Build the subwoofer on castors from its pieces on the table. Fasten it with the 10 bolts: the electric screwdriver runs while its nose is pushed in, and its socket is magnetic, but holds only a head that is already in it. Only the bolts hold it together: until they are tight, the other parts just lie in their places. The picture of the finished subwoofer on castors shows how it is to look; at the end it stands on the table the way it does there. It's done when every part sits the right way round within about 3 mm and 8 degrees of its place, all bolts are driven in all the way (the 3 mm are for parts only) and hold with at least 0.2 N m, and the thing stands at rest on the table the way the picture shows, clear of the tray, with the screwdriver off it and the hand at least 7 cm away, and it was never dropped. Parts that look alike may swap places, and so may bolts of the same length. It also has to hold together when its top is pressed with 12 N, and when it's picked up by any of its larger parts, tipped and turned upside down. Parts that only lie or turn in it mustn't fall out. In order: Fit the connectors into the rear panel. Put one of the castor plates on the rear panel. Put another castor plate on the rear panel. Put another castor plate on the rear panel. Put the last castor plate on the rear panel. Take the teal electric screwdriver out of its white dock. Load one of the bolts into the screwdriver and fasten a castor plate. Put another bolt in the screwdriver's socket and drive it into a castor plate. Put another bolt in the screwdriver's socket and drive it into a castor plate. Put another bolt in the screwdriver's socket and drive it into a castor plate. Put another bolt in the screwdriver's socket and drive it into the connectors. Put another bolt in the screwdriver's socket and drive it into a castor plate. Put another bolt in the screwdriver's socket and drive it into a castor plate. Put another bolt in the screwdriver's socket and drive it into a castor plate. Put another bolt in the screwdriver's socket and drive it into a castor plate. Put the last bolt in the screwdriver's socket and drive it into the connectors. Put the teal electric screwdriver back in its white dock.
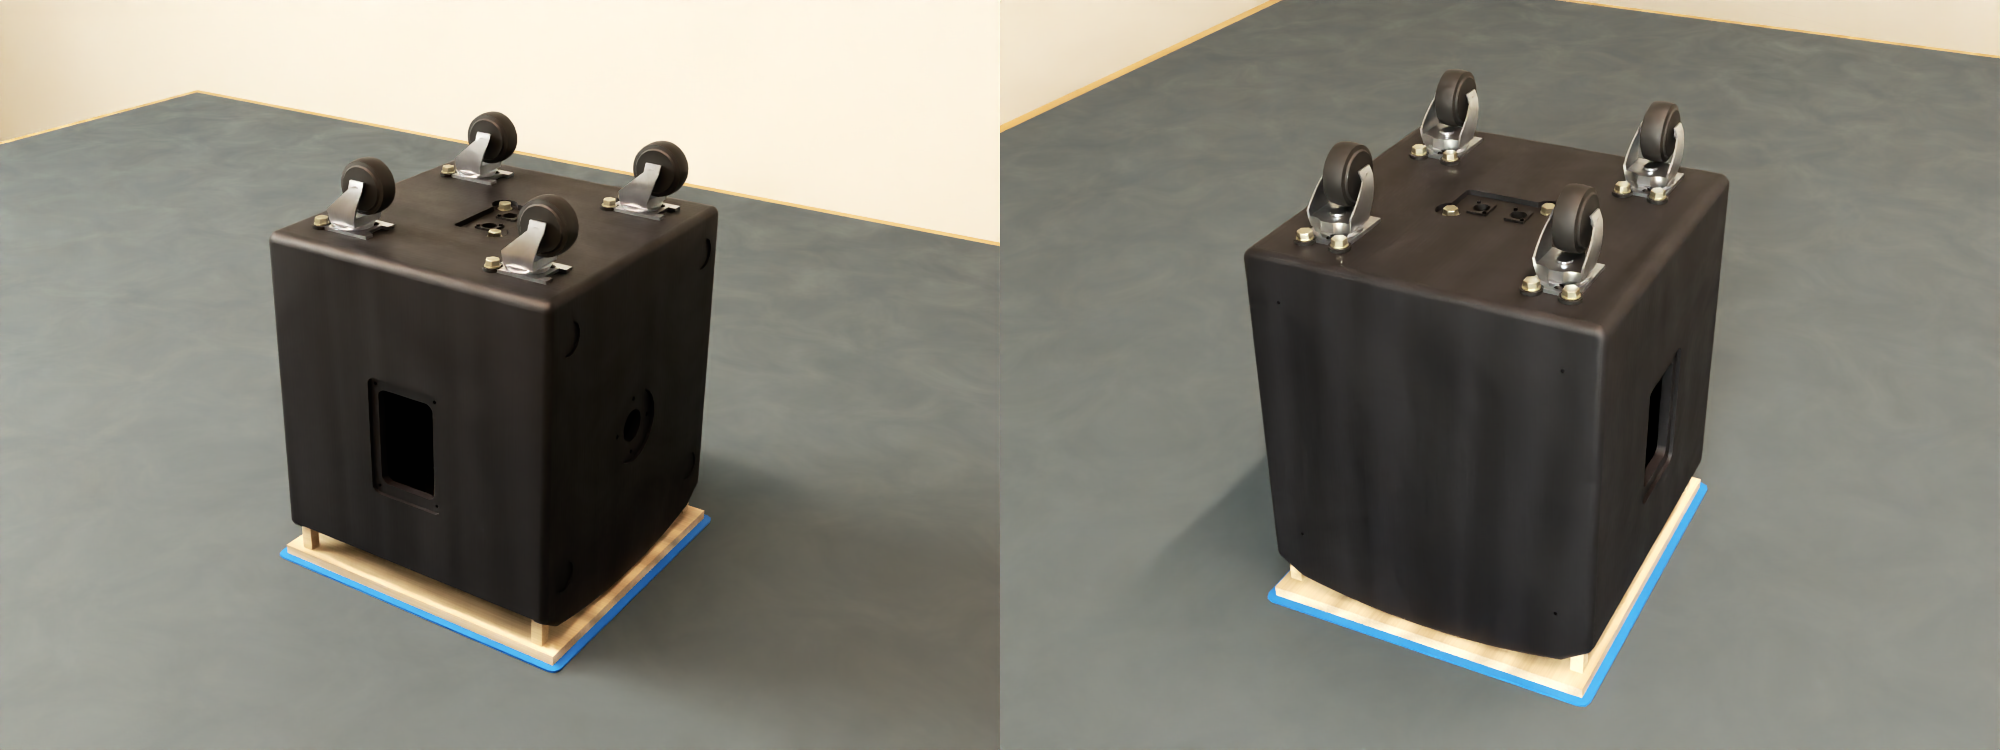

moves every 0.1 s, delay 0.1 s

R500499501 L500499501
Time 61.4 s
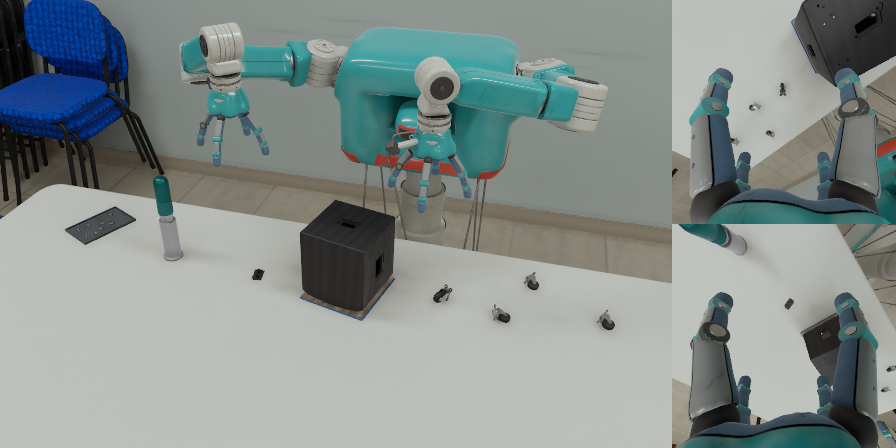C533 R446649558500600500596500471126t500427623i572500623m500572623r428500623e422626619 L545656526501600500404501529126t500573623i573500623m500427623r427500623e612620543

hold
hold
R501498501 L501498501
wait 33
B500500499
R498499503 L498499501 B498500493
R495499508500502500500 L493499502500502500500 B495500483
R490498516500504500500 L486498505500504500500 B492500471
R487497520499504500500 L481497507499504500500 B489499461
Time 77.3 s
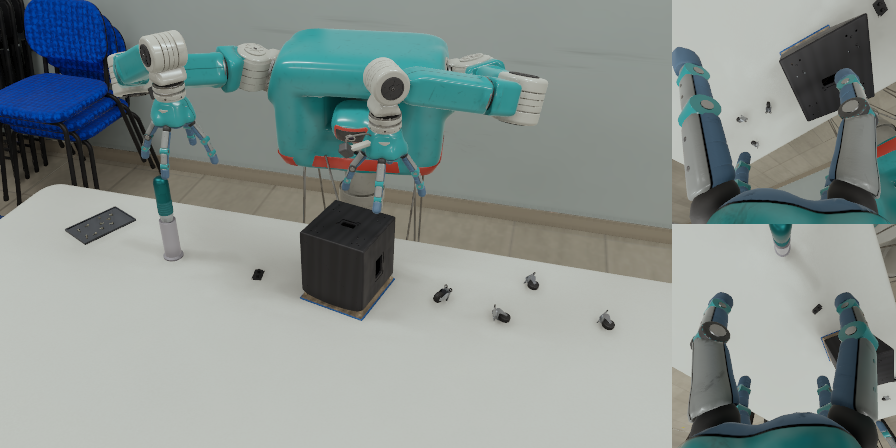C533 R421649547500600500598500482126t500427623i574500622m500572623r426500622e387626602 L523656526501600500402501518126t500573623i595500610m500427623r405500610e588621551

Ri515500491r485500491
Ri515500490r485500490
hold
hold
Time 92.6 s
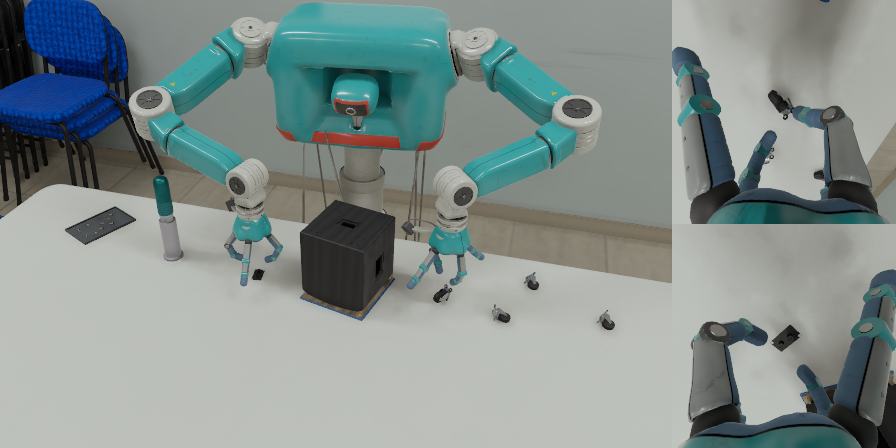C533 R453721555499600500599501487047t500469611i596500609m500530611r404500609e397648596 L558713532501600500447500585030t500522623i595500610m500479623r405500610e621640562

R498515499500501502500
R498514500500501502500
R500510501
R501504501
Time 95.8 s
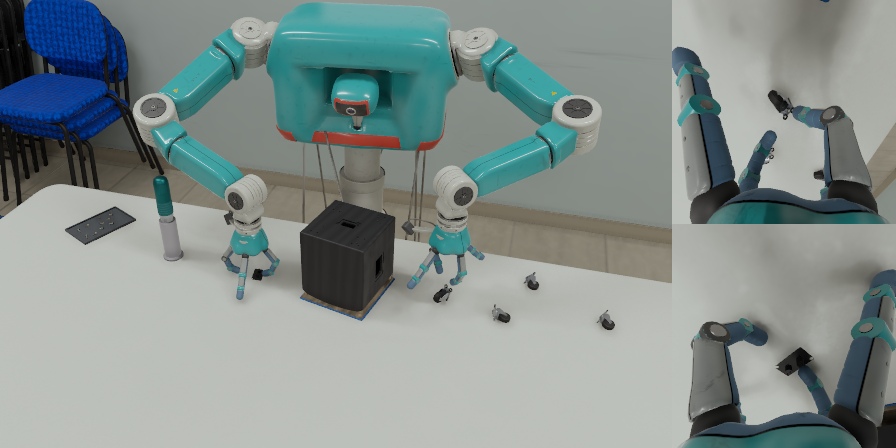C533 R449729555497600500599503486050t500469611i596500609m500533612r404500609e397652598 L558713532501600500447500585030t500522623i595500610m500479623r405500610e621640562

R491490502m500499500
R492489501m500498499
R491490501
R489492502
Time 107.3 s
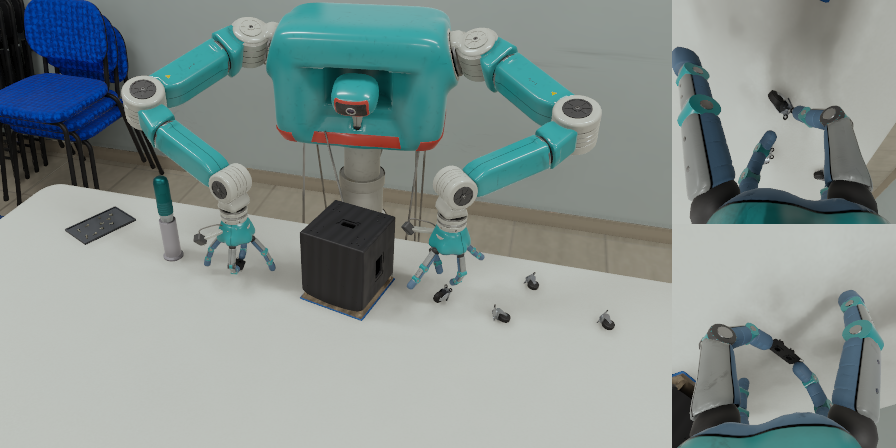C533 R444723555500600499513501599034t500475611i575500621m500523611r425500621e392642599 L558713532501600500447500585030t500522623i595500610m500479623r405500610e621640562

hold
hold
hold
hold
Rm500491495
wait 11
Rt500505498
hold
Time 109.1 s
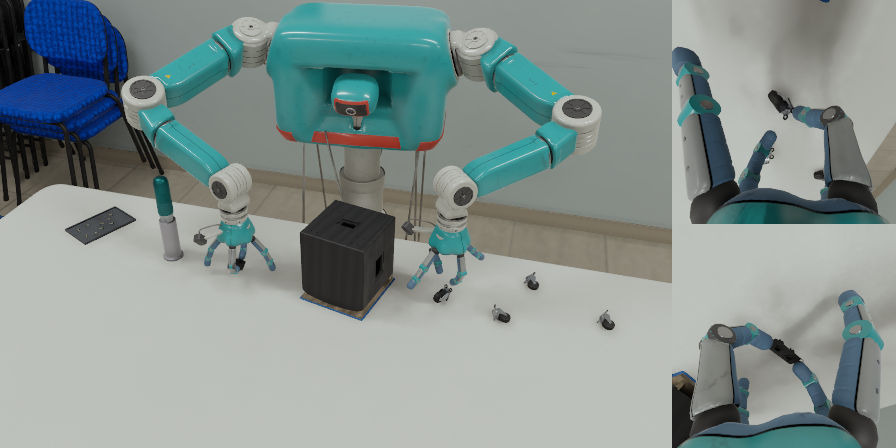C533 R444723555500600499513501599034t500475611i575500621m500523611r425500621e392642599 L558713532501600500447500585030t500522623i595500610m500479623r405500610e621640562

R503493500500497500500
R508487499500492500500t500506497
R515477497500485500500e507485490
R522466495500477500500m500492496
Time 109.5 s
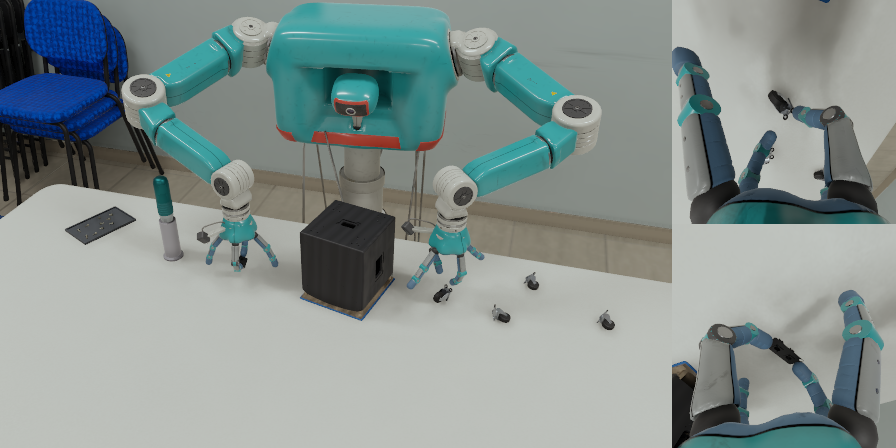C533 R447718554500600500501500600034t500475612i575500622m500523611r425500622e394639596 L558713532501600500447500585030t500522623i595500610m500479623r405500610e621640562

R527459493500472500500
R530457493500470500500
R529455494500469500500
R528455494500469500500
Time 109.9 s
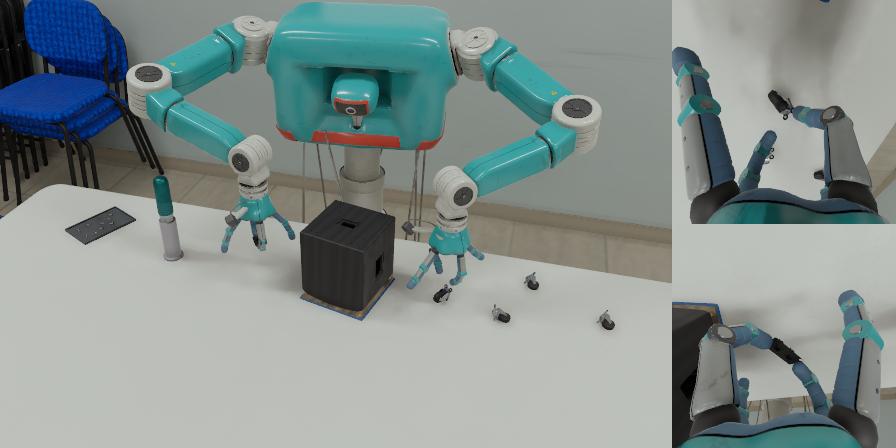C533 R461698551500600500452501588034t500475612i575500622m500523611r425500622e400629590 L558713532501600500447500585030t500522623i595500610m500479623r405500610e621640562

R528455495500469500500
R529454495500469500500
R531459495500472500500
R535468494500477500500
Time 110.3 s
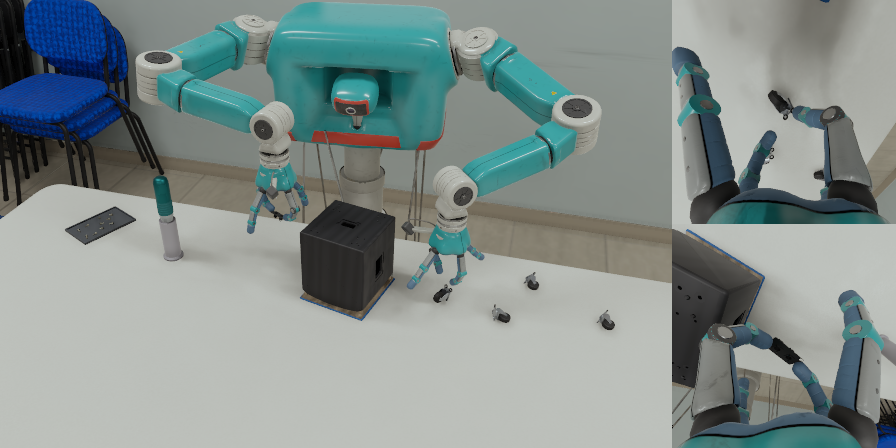C533 R472682549500600500422500563034t500475612i575500622m500523611r425500622e409620584 L558713532501600500447500585030t500522623i595500610m500479623r405500610e621640562

R540480493500485500500
R544492492500492500500
R547500491
R548503490
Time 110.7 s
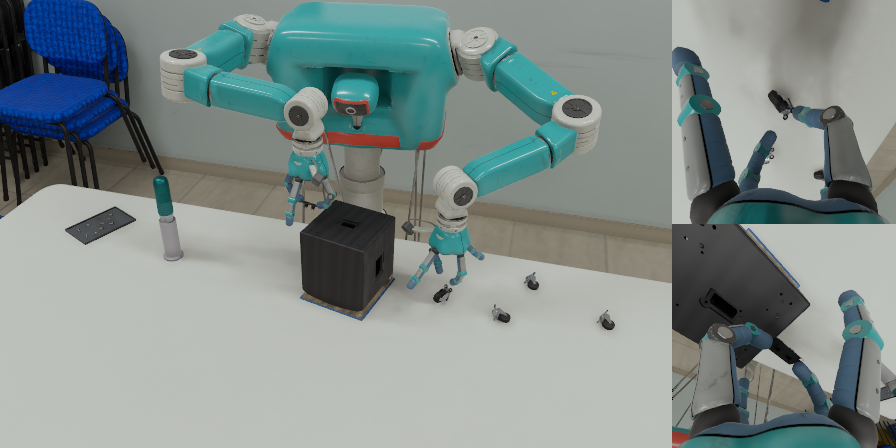C533 R494678545500600500413500550034t500475612i575500622m500523611r425500622e426619577 L558713532501600500447500585030t500522623i595500610m500479623r405500610e621640562

R543505492
R534507494
R521508496
R509506498
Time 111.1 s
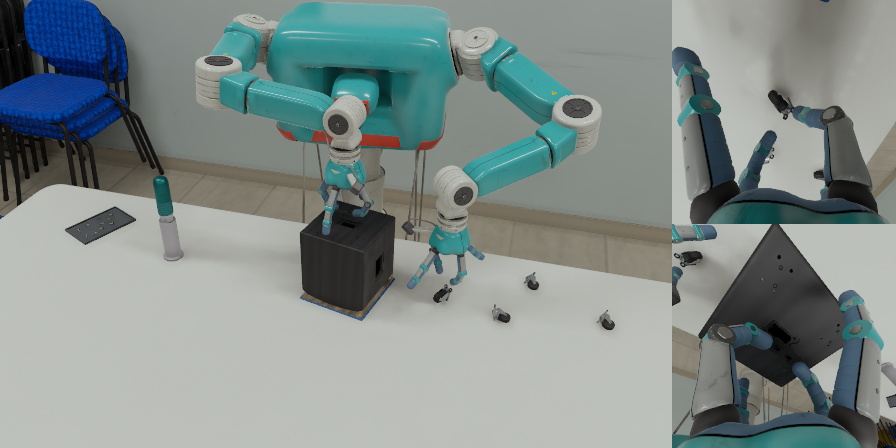C533 R506681542500600500413500550034t500475612i575500622m500523611r425500622e442621575 L558713532501600500447500585030t500522623i595500610m500479623r405500610e621640562

R502503500 L500499501
hold
hold
hold
hold
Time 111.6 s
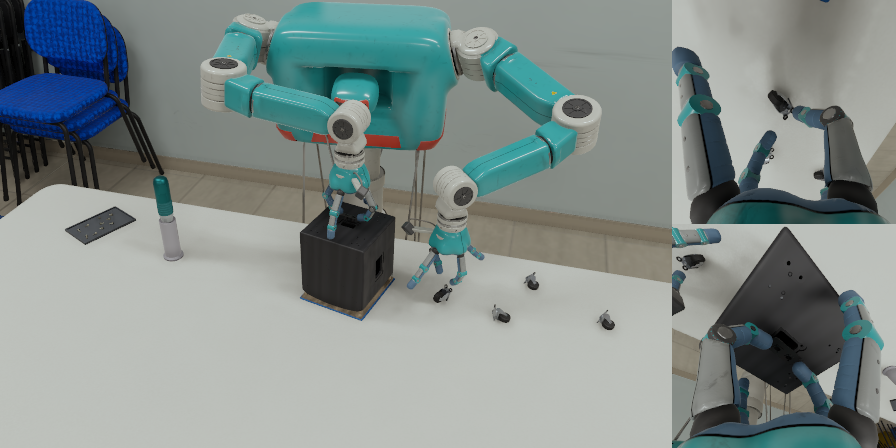C533 R507682542500600500414500550034t500475612i575500622m500523611r425500622e442622575 L558713532501600500447500585030t500522623i595500610m500479623r405500610e621640562

hold
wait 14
R500501501
R499504501
R499506501500499501500
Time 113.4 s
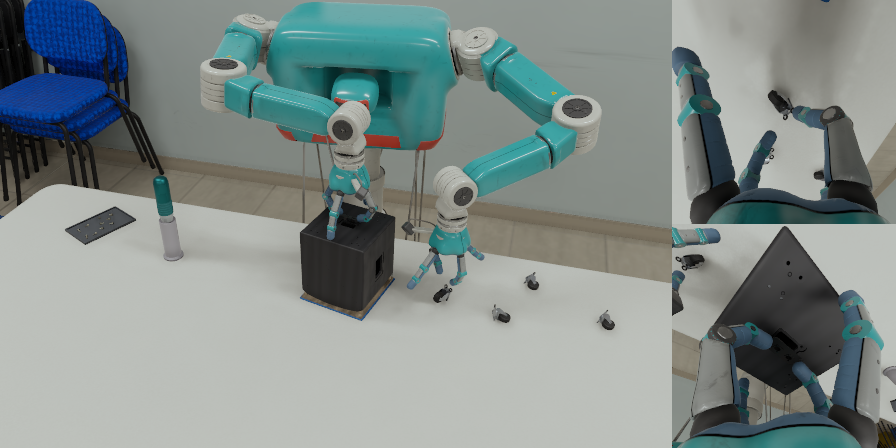C533 R506684542500600500414500550034t500475612i575500622m500523611r425500622e442623575 L558713532501600500447500585030t500522623i595500610m500479623r405500610e621640562

R500506501t500506496
R500505501500500500500
R499503501
R499502501t500506497
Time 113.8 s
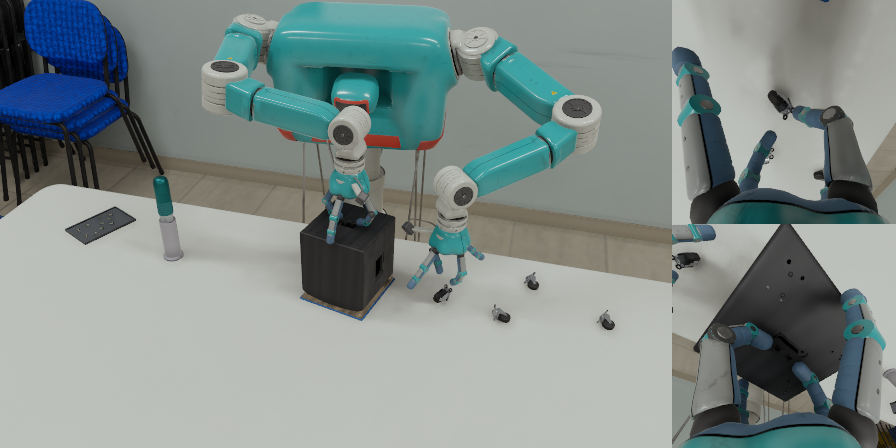C533 R506686542500600500413500550034t500475611i578500620m500523611r423500621e442624575 L558713532501600500447500585030t500522623i595500610m500479623r405500610e621640562

Rm500492496
R499501502
R498501503
R499501503i497500502
R500501503
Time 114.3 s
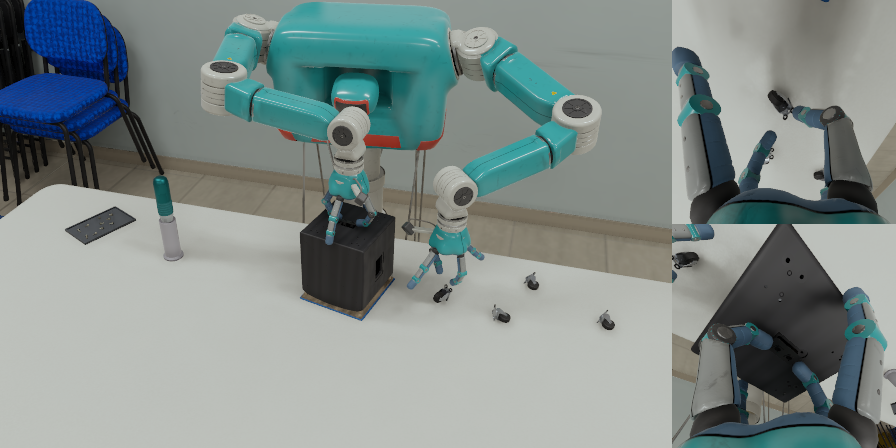C533 R506686542500600499413500550034t500475611i579500620m500523611r422500620e442624575 L558713532501600500447500585030t500522623i595500610m500479623r405500610e621640562

hold
Rt500505497i496500502m500494497r502500501
R500500503t500502499i499500501m500498499r501500500
Rt500499500i499500500m500501500r500500501
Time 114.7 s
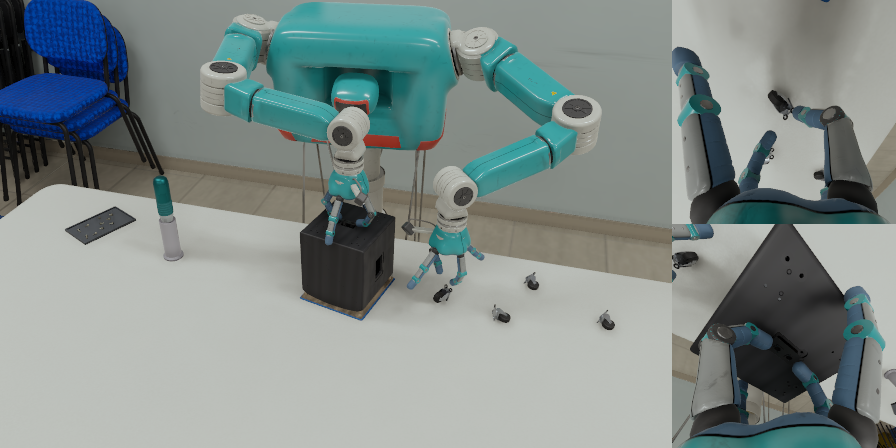C533 R506686542500600499413500550034t500475611i581500619m500523611r422500620e442624575 L558713532501600500447500585030t500522623i595500610m500479623r405500610e621640562

Rt500498500i499500500m500503500r500500501
Rt500496500i499500500m500504500r501500500
Rt500497500i498500501m500504500r501500500
hold
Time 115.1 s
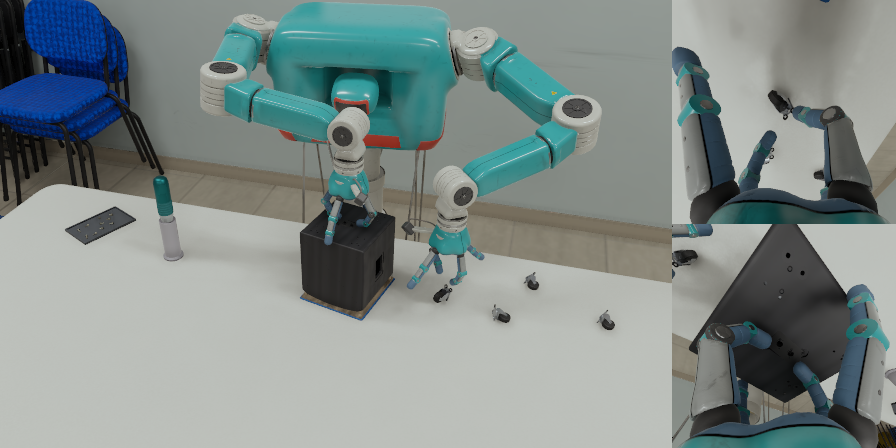C533 R506686543500600500413500550040t500472611i582500618m500525611r423500621e442624575 L558713532501600500447500585030t500522623i595500610m500479623r405500610e621640562

Ri497500502
Ri496500502
R500496501
R499493500t500506500i513500491m500496500r481500488
R498494495t500514500i514500490m500488500
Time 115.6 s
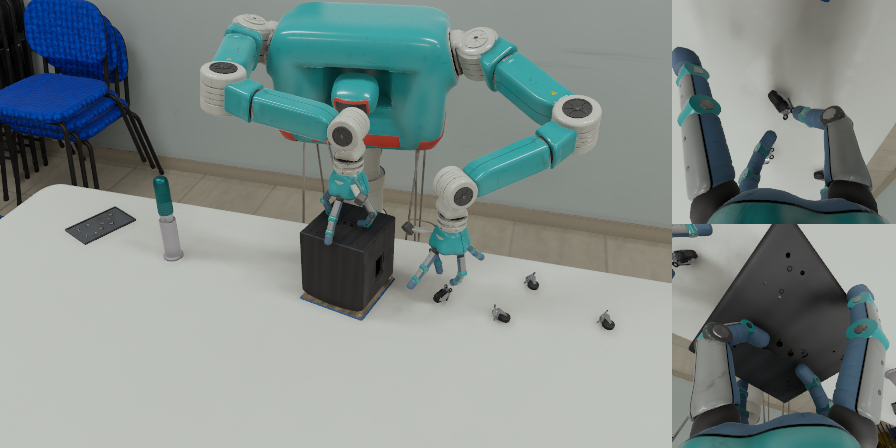C533 R506686543500600500413500550042t500472611i581500619m500527611r422500620e441624575 L558713532501600500447500585030t500522623i595500610m500479623r405500610e621640562

R496497489i513500491m500488500
R496499488t500501499m500498499
R496500491t500501498i500500501m500495497r500500499
R497500496t500503497i495500504m500493495r504500503
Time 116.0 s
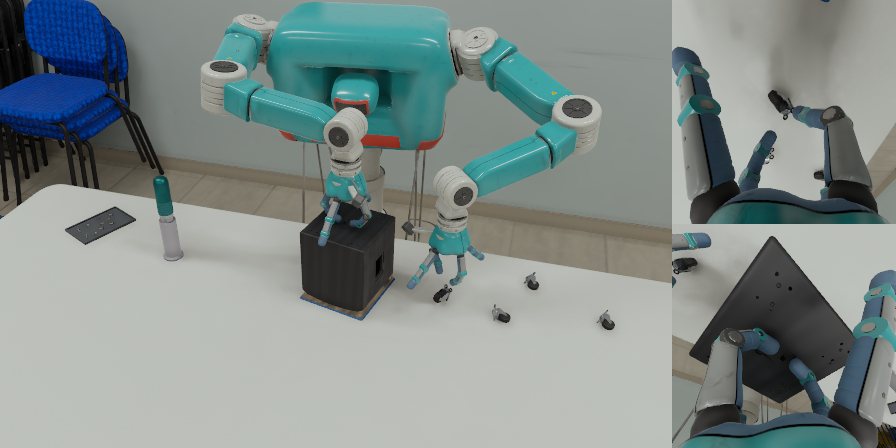C533 R504685538500600500413500550023t500482611i596500608m500518611r404500609e442624575 L558713532501600500447500585030t500522623i595500610m500479623r405500610e621640562

R499500499t500505498i493500505r505500504
Ri494500505m500495498r505500504
Rt500502500i496500503m500497500r505500504
Rt500502499m500498500r505500504
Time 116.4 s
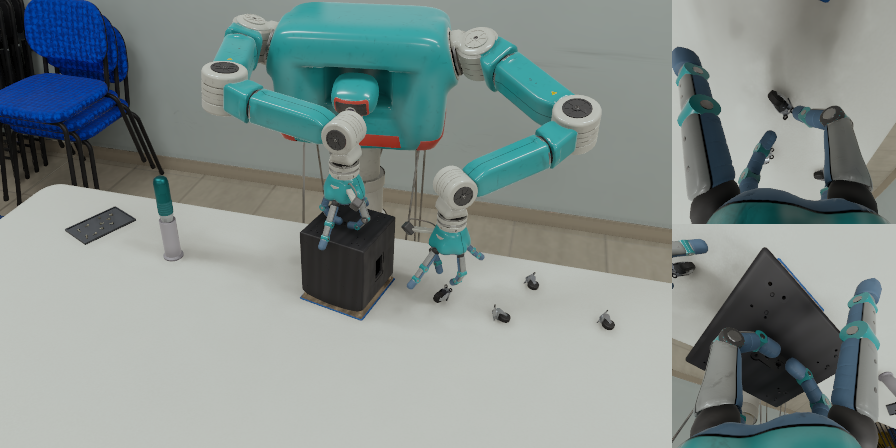C533 R504686537500600500413500550011t500486609i587500616m500511607r410500613e442624575 L558713532501600500447500585030t500522623i595500610m500479623r405500610e621640562

Rt500502500i499500501m500498500r506500504
Rt500502500i499500501m500497500r506500504
Rt500502500r506500504
Rt500498503i511500491m500505504r490500492
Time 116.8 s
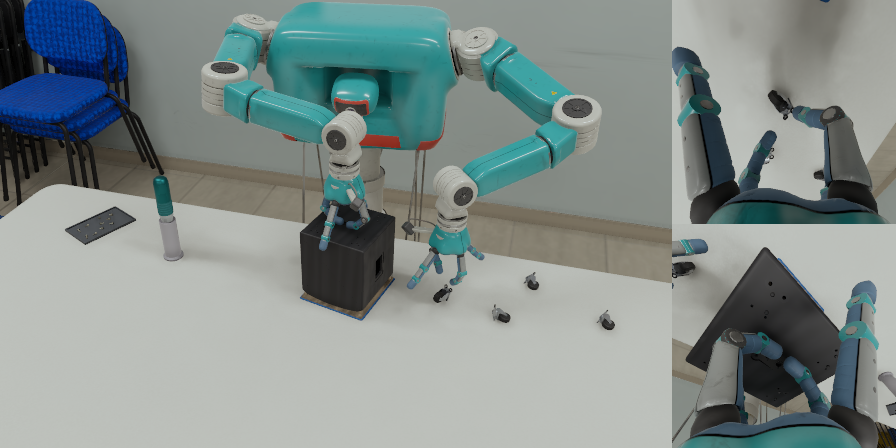C533 R504686538500600500413500550006t500489608i585500617m500508607r415500617e442624575 L558713532501600500447500585030t500522623i595500610m500479623r405500610e621640562

Ri511500491r488500490
R500500501r487500489
R500502501r494500495
R500504501r499500499
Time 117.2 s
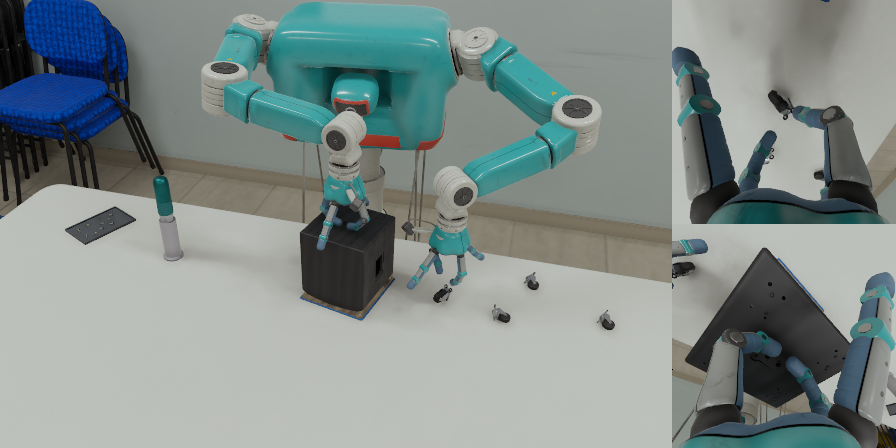C533 R504686538500600500413500550013t500487611i595500610m500513611r403500608e442625575 L558713532501600500447500585030t500522623i595500610m500479623r405500610e621640562

R500505500
R500498501
hold
hold
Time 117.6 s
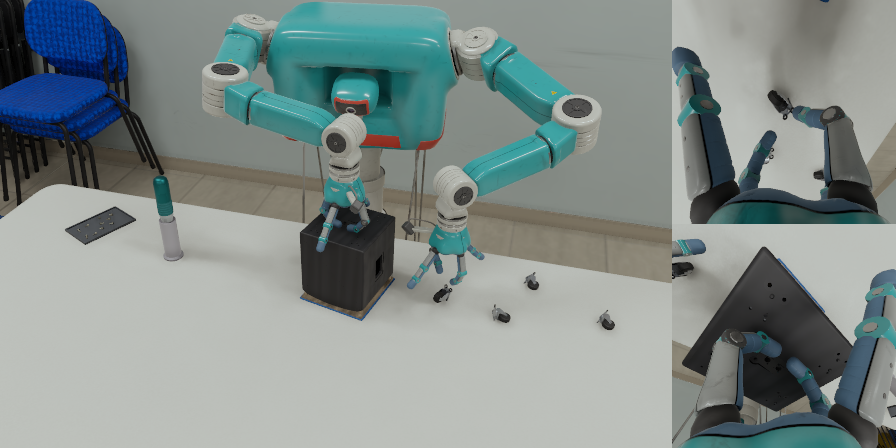C533 R504687538500600500413500550014t500487611i596500609m500514611r404500608e442625575 L558713532501600500447500585030t500522623i595500610m500479623r405500610e621640562

hold
hold
hold
Rt500499500
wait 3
R501499501
R501499503
R502499505
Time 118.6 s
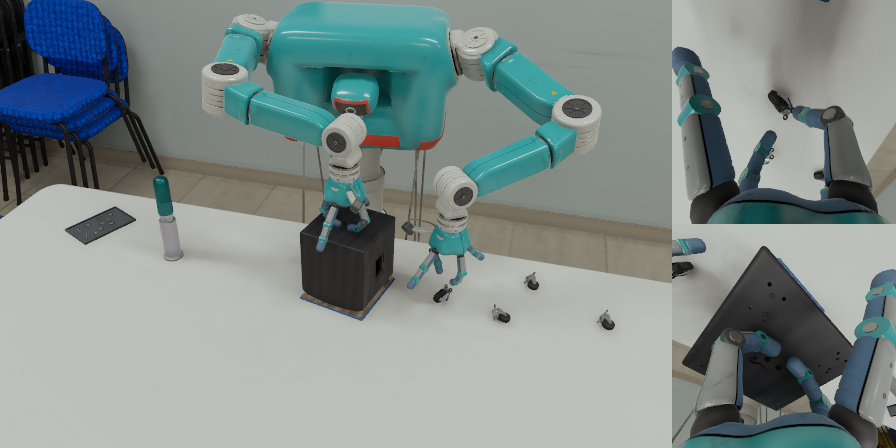C533 R504687538500600500413500550014t500486611i596500609m500514611r404500608e442625575 L558713532501600500447500585030t500522623i595500610m500479623r405500610e621640562

R503499505
R503500506t500500501
R503500506
R503500506
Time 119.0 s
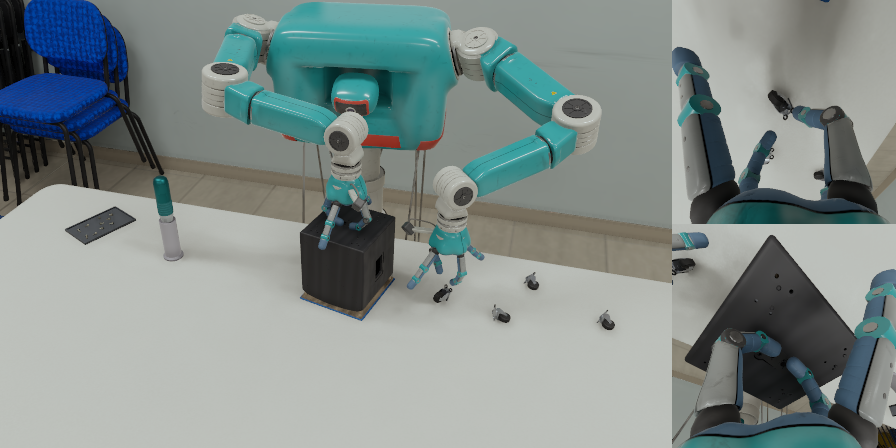C533 R505687540500600500413500550013t500487611i596500609m500513611r404500608e442625575 L558713532501600500447500585030t500522623i595500610m500479623r405500610e621640562

R503500506
R503500507m500501501
R504500508
R504497509
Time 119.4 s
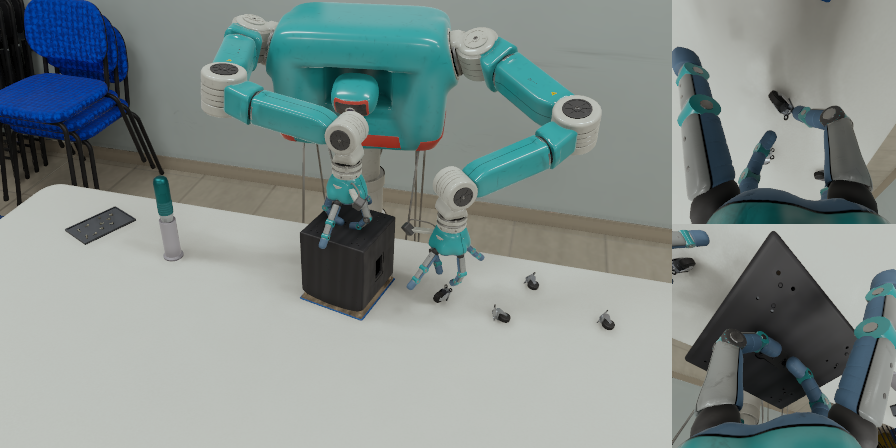C533 R505687540500600499413500550013t500487611i596500609m500513610r404500608e442625575 L558713532501600500447500585030t500522623i595500610m500479623r405500610e621640562

R504493508t500498502m500502502
R504488507t500488502m500512502
R503483505t500485500m500516501
R500483501t500490499m500512499
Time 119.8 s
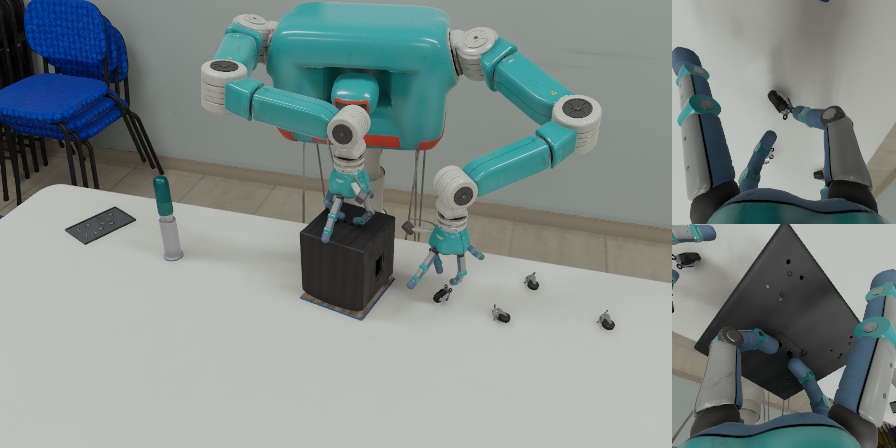C533 R506683542500600500413500550031t500477613i596500609m500521612r404500608e442622575 L558713532500600500447500585030t500522623i595500610m500479623r405500610e621640562

R500486500m500505499
R500491500
R500495501
R500498501
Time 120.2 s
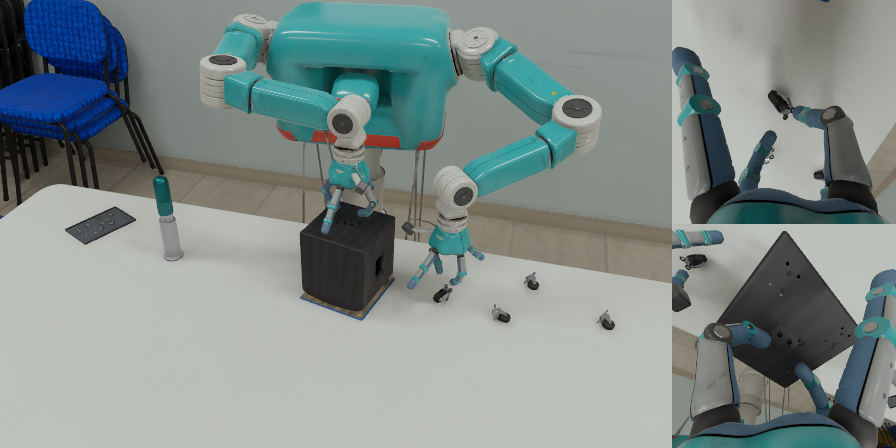C533 R506679542500600500413500550040t500473611i596500609m500527611r404500608e442620575 L558713532501600500447500585030t500522623i595500610m500479623r405500610e621640562

hold
hold
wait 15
Rt500504500m500497500
R499501499t500513500m500488500
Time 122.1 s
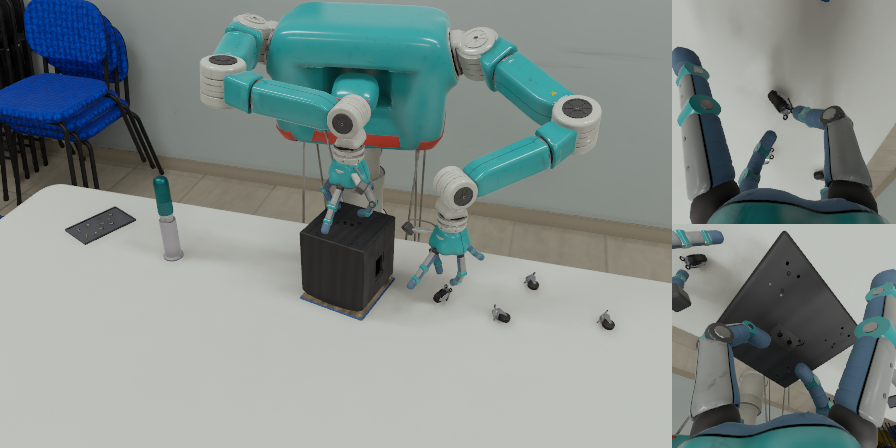C533 R506679542500600500413500550040t500473611i596500609m500527611r404500608e442620575 L558713532501600500447500585030t500522623i595500610m500479623r405500610e621640562

R497504497m500488500
R495509494t500504497i499500501m500493496r501500501
R494511491t500510492i496500504m500483488r502500502
R496510493t500516487i495500504m500476479r504500503
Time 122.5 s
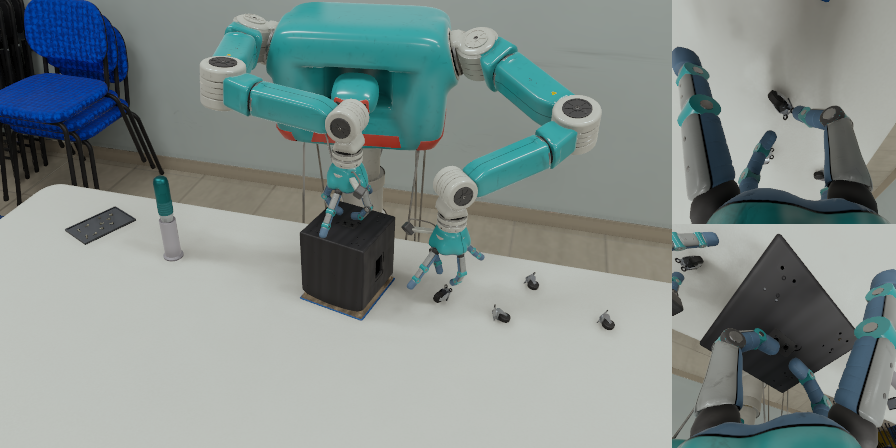C533 R505683540500600500413500550018t500484610i596500609m500515609r404500609e442623575 L558713532501600500447500585030t500522623i595500610m500479623r405500610e621640562

R497506496t500517488i495500504m500477480r505500504
R499502499t500510495i495500504m500486492r505500504
Rt500493508i505500496m500510510r497500498
R500499501t500493507
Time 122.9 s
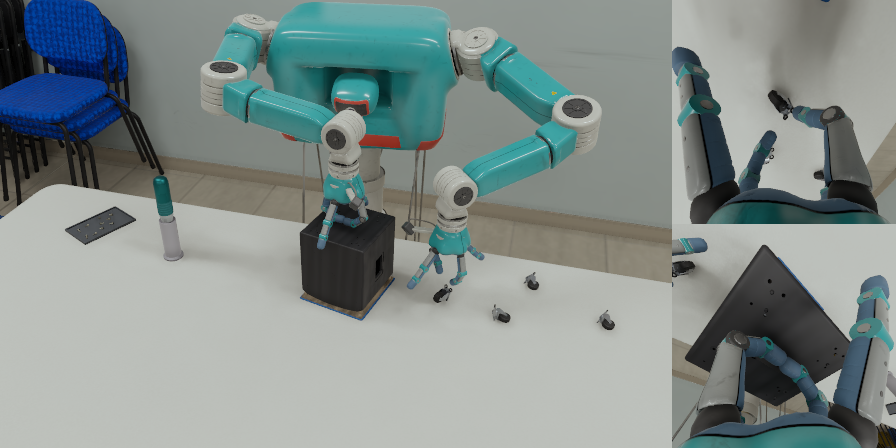C533 R504686538500600500413500550000t500494605i590500614m500504604r409500613e442624575 L558713532501600500447500585030t500522623i595500610m500479623r405500610e621640562

Rr495500496
Rr498500498
hold
hold
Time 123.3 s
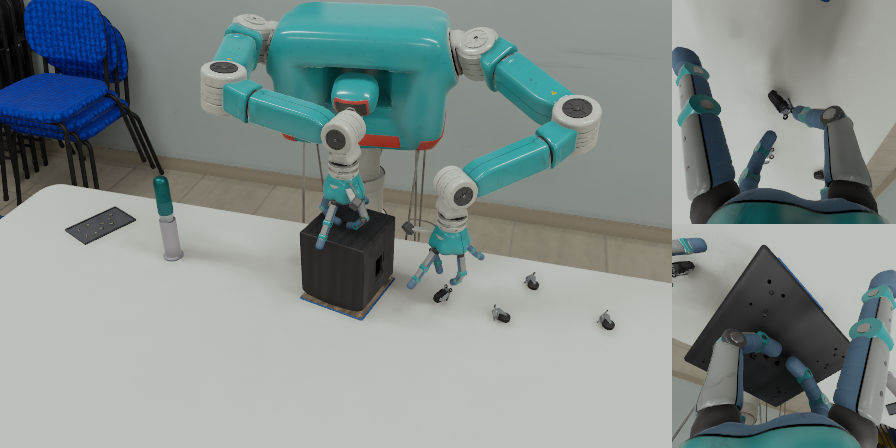C533 R504686538500600500413500550013t500487611i596500609m500513611r404500609e442624575 L558713532501600500447500585030t500522623i595500610m500479623r405500610e621640562

hold
R500500501
R500502501
R500504501
R500504501
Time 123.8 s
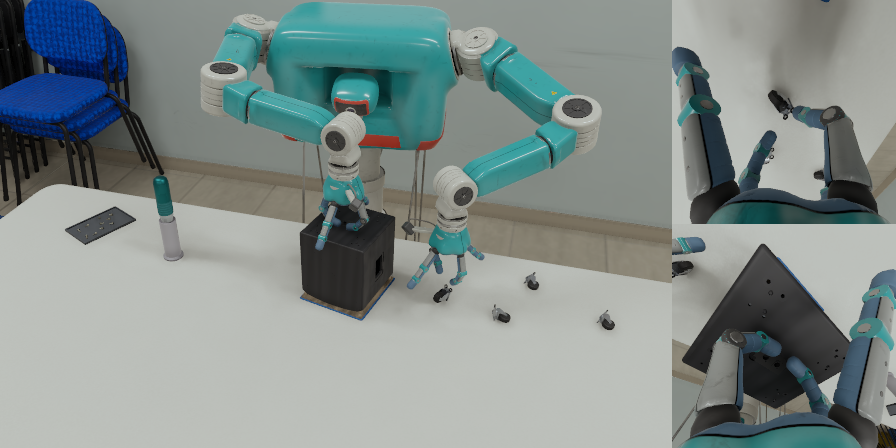C533 R504687538500600500413500550013t500487611i596500609m500513611r404500608e442625575 L558713532501600500447500585030t500522623i595500610m500479623r405500610e621640562

R500499501
R500498501t500499501
hold
hold
hold
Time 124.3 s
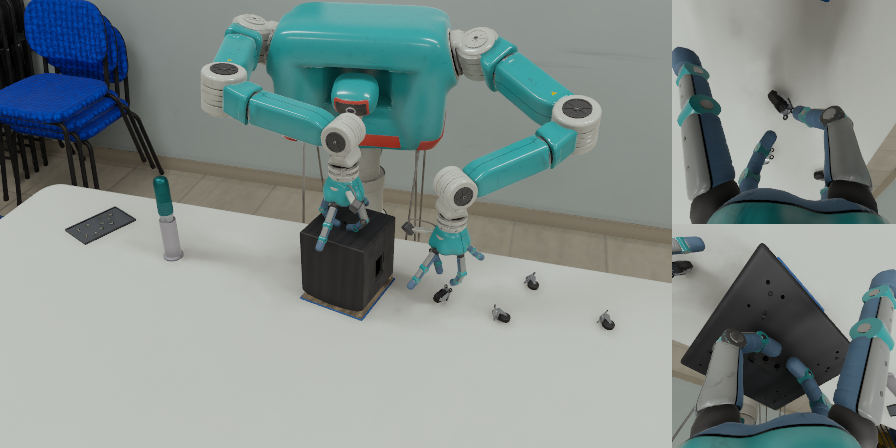C533 R504687538500600500413500550014t500487611i596500609m500514611r404500608e442625575 L558713532501600500447500585030t500522623i595500610m500479623r405500610e621640562

hold
hold
Rt500499501
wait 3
R501499502
R502499504
R503500505
R503500505t500498501
